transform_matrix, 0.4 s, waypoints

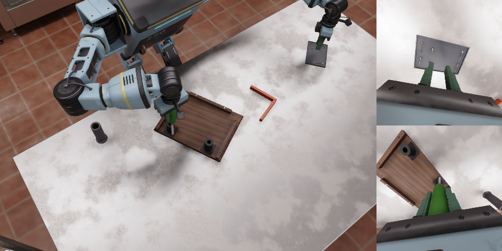R 471 -215 953, -1 0 -100, 0 -100 0, 33. L 487 615 818, 7 -6 -100, 62 -78 9, 28. Base. Camera 986 -524 1961, -39 29 -88, 59 81 1
right matrix: 1.000 -0.003 -0.011 0.471 -0.003 -1.000 0.002 -0.215 -0.011 -0.002 -1.000 0.953; gripper: 0.033
left matrix: 0.783 0.619 0.067 0.487 0.622 -0.781 -0.061 0.615 0.014 0.089 -0.996 0.818; gripper: 0.028
base: 0.000 0.000 0.000

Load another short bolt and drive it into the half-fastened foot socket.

right matrix: 1.000 0.003 -0.008 0.472 0.003 -1.000 0.005 -0.216 -0.008 -0.005 -1.000 0.955; gripper: 0.000
left matrix: 0.716 0.698 -0.005 0.489 0.698 -0.716 -0.006 0.641 -0.008 0.000 -1.000 0.798; gripper: 0.026
